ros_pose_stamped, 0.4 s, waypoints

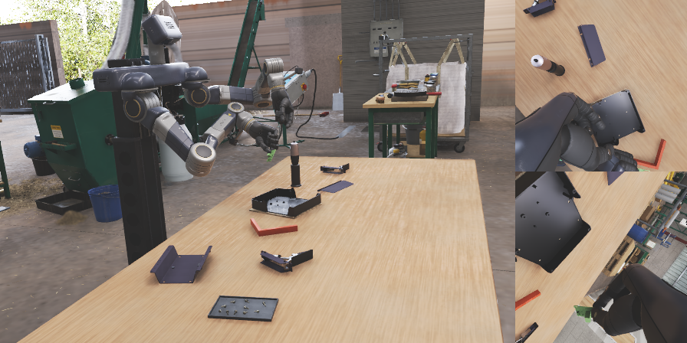R 511 -57 228, 50 -78 -37, 70 62 -36, 0, tips 16 39 123, 17 50 125, 7 45 63, -10 43 56, -22 42 51. L 522 87 315, 15 -78 -61, -20 -63 75, 13, tips 15 -27 125, 15 -67 125, 6 -44 74, -10 -40 66, -21 -39 59. Base. Camera 1126 -1709 580, -37 90 -23, 93 36 -6
right_pose: {position: {x: 0.5114, y: -0.0568, z: 0.2278}, orientation: {x: 0.247, y: 0.790, z: -0.361, w: 0.430}}
right_gripper: {position: 0.0000}
right_thumb: {thumb_x: 0.0156, thumb_y: 0.0395, thumb_z: 0.1233}
right_index: {index_x: 0.0171, index_y: 0.0497, index_z: 0.1251}
right_middle: {middle_x: 0.0066, middle_y: 0.0447, middle_z: 0.0631}
right_ring: {ring_x: -0.0101, ring_y: 0.0427, ring_z: 0.0558}
right_little: {little_x: -0.0216, little_y: 0.0416, little_z: 0.0507}
left_pose: {position: {x: 0.5220, y: 0.0872, z: 0.3149}, orientation: {x: 0.896, y: -0.057, z: 0.111, w: 0.425}}
left_gripper: {position: 0.0131}
left_thumb: {thumb_x: 0.0148, thumb_y: -0.0272, thumb_z: 0.1246}
left_index: {index_x: 0.0152, index_y: -0.0668, index_z: 0.1254}
left_middle: {middle_x: 0.0064, middle_y: -0.0439, middle_z: 0.0744}
left_ring: {ring_x: -0.0099, ring_y: -0.0404, ring_z: 0.0660}
left_little: {little_x: -0.0210, little_y: -0.0392, little_z: 0.0593}
base: {forward: 0.0000, left: 0.0000, turn_left: 0.000}

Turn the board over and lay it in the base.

right_pose: {position: {x: 0.5106, y: -0.0401, z: 0.2499}, orientation: {x: 0.032, y: 0.773, z: -0.464, w: 0.432}}
right_thumb: {thumb_x: 0.0185, thumb_y: 0.0503, thumb_z: 0.1195}
right_index: {index_x: 0.0181, index_y: 0.0434, index_z: 0.1226}
right_middle: {middle_x: 0.0066, middle_y: 0.0443, middle_z: 0.0634}
right_ring: {ring_x: -0.0106, ring_y: 0.0422, ring_z: 0.0561}
right_little: {little_x: -0.0208, little_y: 0.0409, little_z: 0.0514}
left_pose: {position: {x: 0.5219, y: 0.0871, z: 0.3149}, orientation: {x: 0.896, y: -0.057, z: 0.111, w: 0.425}}
left_gripper: {position: 0.0124}
left_thumb: {thumb_x: 0.0150, thumb_y: -0.0274, thumb_z: 0.1246}
left_index: {index_x: 0.0151, index_y: -0.0671, index_z: 0.1254}
left_middle: {middle_x: 0.0063, middle_y: -0.0431, middle_z: 0.0737}
left_ring: {ring_x: -0.0099, ring_y: -0.0402, ring_z: 0.0659}
left_little: {little_x: -0.0207, little_y: -0.0392, little_z: 0.0593}
